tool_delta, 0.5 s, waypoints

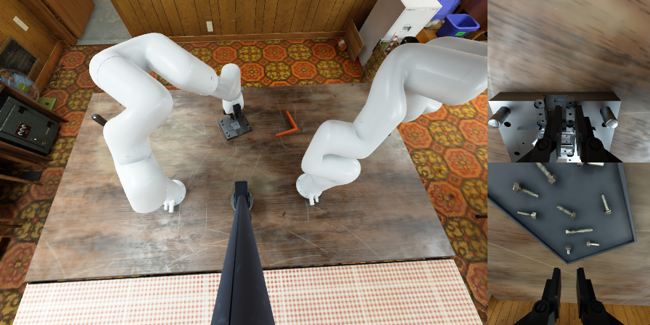R 674 724 538, -9 91 41, -98 0 -21, 18. L -52 736 566, 0 100 -1, 91 1 42, 15. Camera 782, 0 93 36, 100 0 0

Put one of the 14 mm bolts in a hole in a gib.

R504500507500500501491 L500501501500500499501
